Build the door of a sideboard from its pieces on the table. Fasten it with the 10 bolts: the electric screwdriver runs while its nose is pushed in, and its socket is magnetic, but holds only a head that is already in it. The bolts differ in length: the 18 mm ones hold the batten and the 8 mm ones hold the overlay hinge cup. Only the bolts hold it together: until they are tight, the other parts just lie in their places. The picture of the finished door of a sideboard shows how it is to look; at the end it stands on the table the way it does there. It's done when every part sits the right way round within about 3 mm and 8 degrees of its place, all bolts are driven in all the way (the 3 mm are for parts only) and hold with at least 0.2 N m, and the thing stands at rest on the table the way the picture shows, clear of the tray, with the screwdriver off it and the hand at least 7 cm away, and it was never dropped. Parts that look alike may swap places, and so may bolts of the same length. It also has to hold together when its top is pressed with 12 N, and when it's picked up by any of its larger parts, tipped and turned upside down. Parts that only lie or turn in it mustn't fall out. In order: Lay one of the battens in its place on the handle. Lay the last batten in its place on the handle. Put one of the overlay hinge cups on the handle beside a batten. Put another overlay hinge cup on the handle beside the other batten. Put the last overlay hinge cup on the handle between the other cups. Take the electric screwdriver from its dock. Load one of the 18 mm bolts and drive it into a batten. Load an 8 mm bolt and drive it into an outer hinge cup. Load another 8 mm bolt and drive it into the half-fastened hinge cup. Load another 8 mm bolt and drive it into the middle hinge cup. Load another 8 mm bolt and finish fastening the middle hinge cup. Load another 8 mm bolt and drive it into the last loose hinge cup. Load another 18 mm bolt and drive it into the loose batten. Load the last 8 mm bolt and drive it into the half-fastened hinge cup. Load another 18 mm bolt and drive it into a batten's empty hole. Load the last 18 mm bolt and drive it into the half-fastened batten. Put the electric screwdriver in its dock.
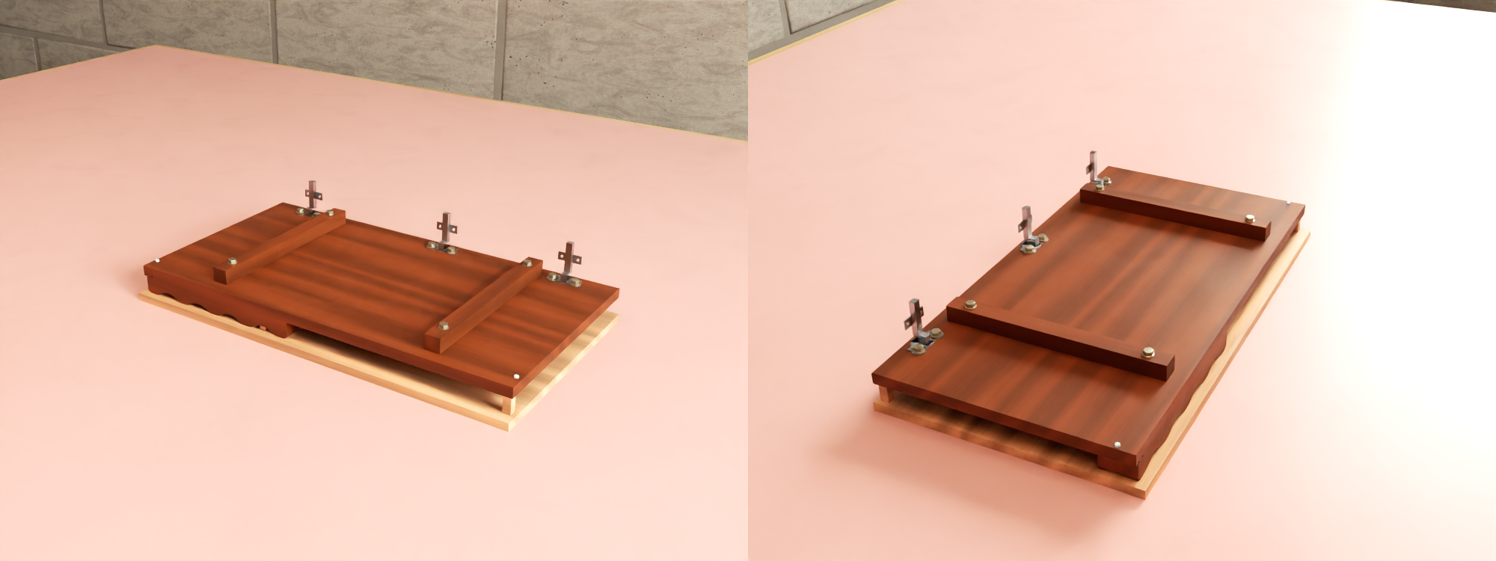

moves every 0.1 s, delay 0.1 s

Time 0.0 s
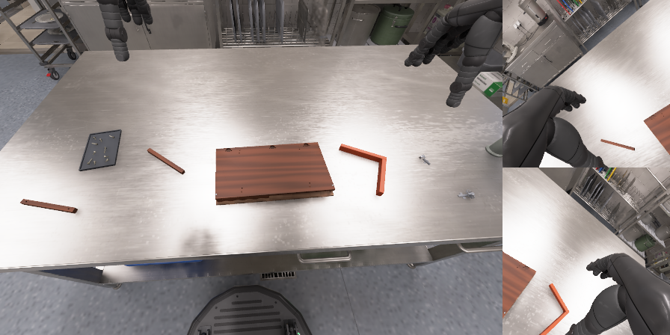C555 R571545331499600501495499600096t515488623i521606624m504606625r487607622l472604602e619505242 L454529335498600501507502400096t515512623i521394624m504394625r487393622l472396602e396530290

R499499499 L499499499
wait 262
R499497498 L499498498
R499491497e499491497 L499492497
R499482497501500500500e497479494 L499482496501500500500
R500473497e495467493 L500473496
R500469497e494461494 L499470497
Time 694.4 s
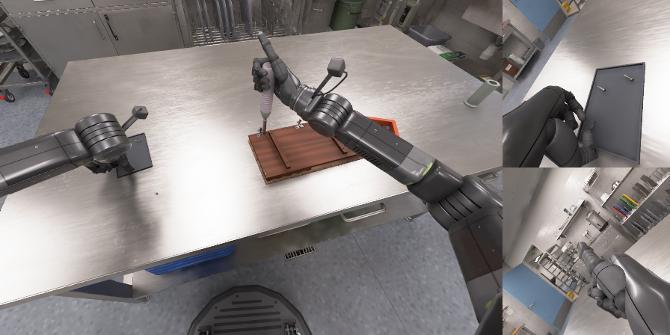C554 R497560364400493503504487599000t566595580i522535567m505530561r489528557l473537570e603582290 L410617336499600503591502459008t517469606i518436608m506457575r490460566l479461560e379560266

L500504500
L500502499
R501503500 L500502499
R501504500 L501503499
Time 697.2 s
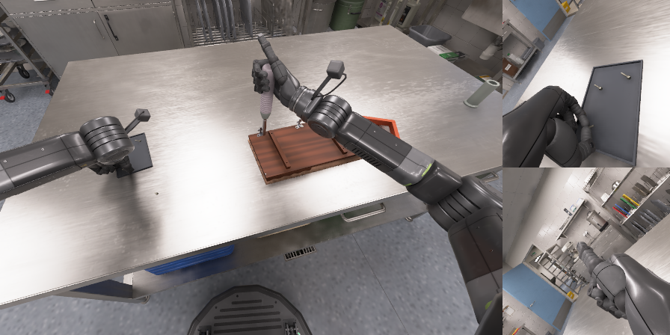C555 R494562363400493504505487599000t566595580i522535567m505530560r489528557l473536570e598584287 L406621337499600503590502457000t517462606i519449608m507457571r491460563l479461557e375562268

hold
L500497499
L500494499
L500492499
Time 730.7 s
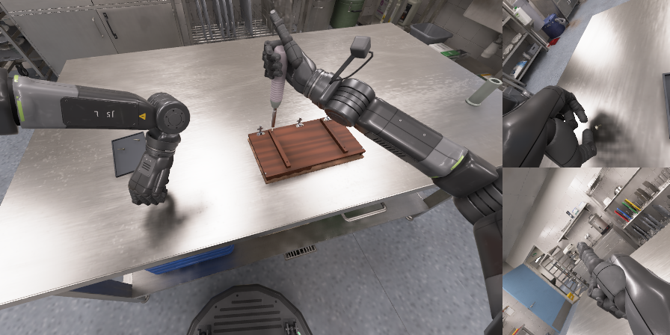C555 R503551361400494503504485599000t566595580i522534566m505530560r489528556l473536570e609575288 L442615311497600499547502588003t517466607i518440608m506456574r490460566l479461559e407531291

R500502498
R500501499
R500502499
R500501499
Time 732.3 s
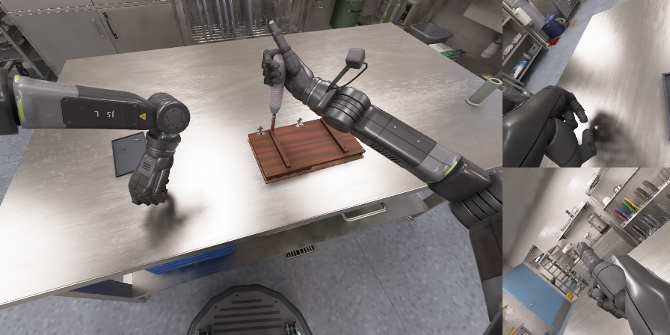C555 R503555361400494503504485599000t566595580i522534566m505530560r489528556l473536570e608577287 L442615311497600499547502588003t517466607i518440608m506456574r490460566l479461559e407531291

hold
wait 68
R499499498
R498502498
R498504498
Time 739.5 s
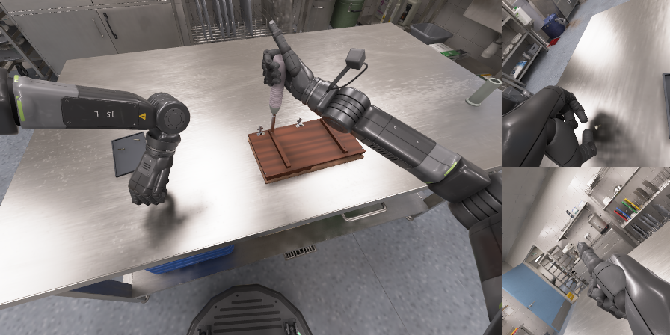C555 R503555361400494503504484599000t566595580i522534566m505530560r489528556l473536570e608578287 L442615311497600499547502588003t517466607i518440608m506456574r490460566l479461559e407531291

R498506498
R498506499
R497505499
hold
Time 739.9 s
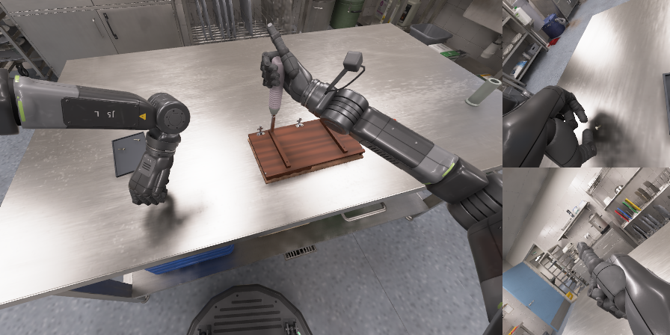C555 R502556360400495503503483599000t566595580i522534566m505530560r489528556l473536570e608578287 L442615311497600499547502588003t517466607i518440608m506456574r490460566l479461559e408531292

hold
R499503500
hold
hold
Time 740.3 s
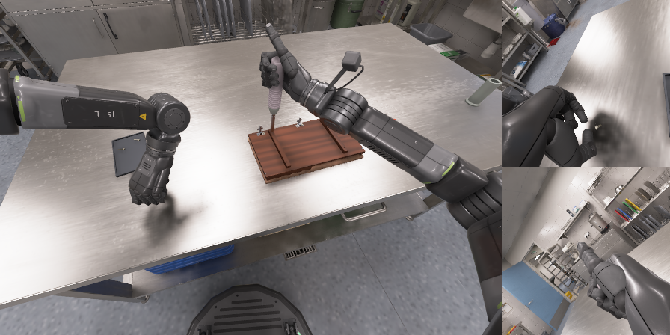C555 R502556360400496503503483599000t566595580i522534566m505530560r489528556l473536570e608578288 L442615311497600499547502588003t517466607i518440608m506456574r490460566l479461559e408531292

hold
hold
R500504500 L498500500500498500500
L496501501500495500500
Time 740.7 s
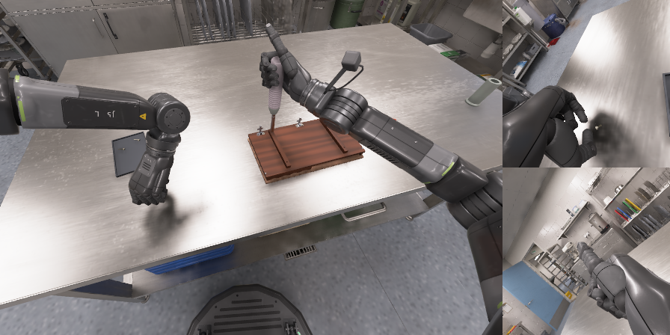C555 R501556360400496502503483599000t566595580i522534566m505530560r489528556l473536570e608578288 L442615311497600499547502588003t517466607i518440608m506456574r490460566l479461559e408531292

L494502502500494500500
L494502502500494500500
R499504499 L495502502500494500500
L496503502500495500500
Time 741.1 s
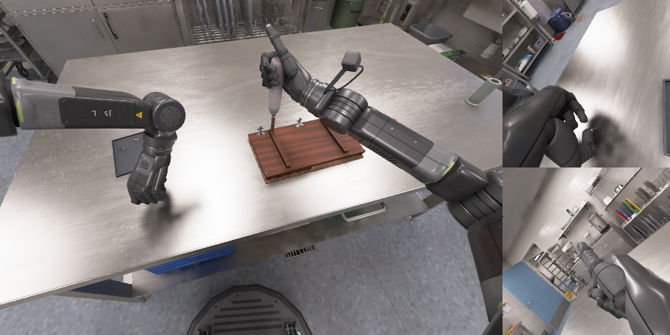C555 R502556360400496503503483599000t566595580i522534566m505530560r489528556l473536570e608578288 L440616312497600499539502592003t517466607i518440608m506456574r490460566l479461559e406532291

L497504501500496500500
R500504500 L498504500
L499505500
L499505500
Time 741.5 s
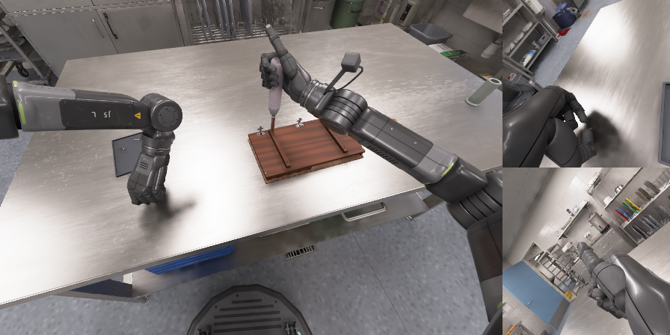C555 R501557360400496502503483599000t566595580i522534566m505530560r489528556l473536570e608578288 L439618312497600498535503593003t517466607i518440608m506456574r490460566l479461559e406533291

L500504499
R500504500 L500502499
L500502499
L500502500
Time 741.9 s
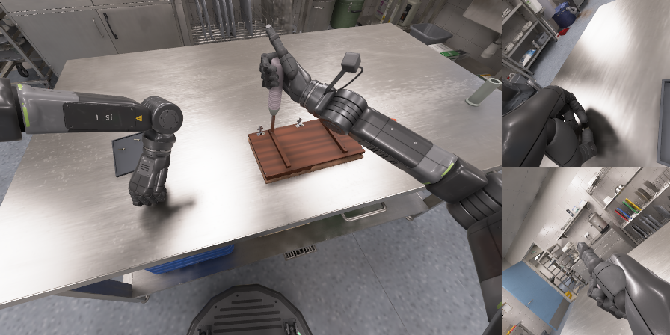C555 R502557360400496502503483599000t566595580i522534566m505530560r489528556l473536570e608578288 L439619312497600499536502593003t517466607i518440608m506456574r490460566l479461559e406535291

R499504500 L500499499
R499504500
Lt501501500
hold
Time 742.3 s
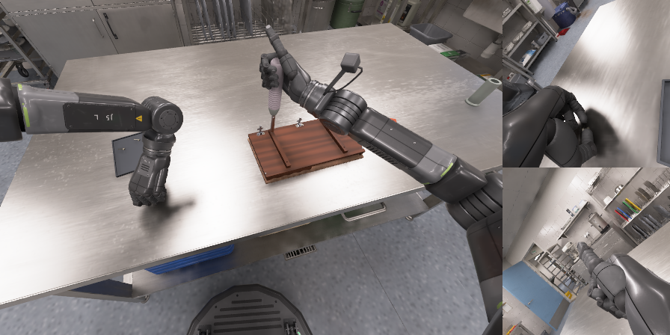C555 R501557360400496503503483599000t566595580i522534566m505530560r489528556l473536570e608578288 L439619312497600499536502593003t517466607i518440608m506456574r490460566l479461559e406535292

hold
Lt500499500i500501500
R500504500 Lt499495500i500505500
hold
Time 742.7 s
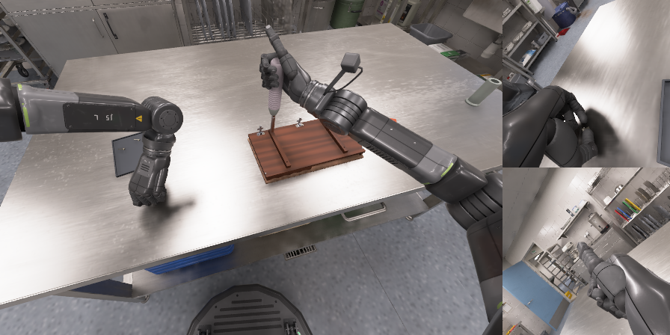C555 R501557360400496503503483599000t566595580i522534566m505530560r489528556l473536570e608578288 L439619312497600499536502593003t518466606i518440608m506456574r490460566l479461559e406535292

L500500500t500496500i501505500
Li500505500
R500505500 Li500505500
Lt500499500i500504500
